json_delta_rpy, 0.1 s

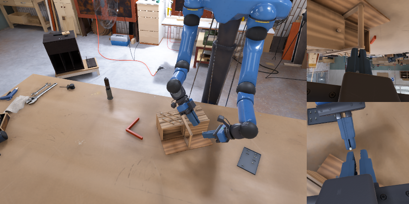R 687 157 226, 14 73 -66, 99 -4 16, 11. L 681 219 162, 7 -77 -64, 99 -4 15, 2. Base. Camera 1336 359 948, -60 -44 -67, -58 81 -1

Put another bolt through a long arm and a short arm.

{"right": {"position": {"x": 0.3, "y": 1.2, "z": -1.8}, "rotation": {"roll": 0.1, "pitch": -0.1, "yaw": 0.2}}, "left": {"position": {"x": 4.8, "y": -9.2, "z": 4.6}, "rotation": {"roll": -2.0, "pitch": -0.3, "yaw": -0.3}, "grip": 0.00}}
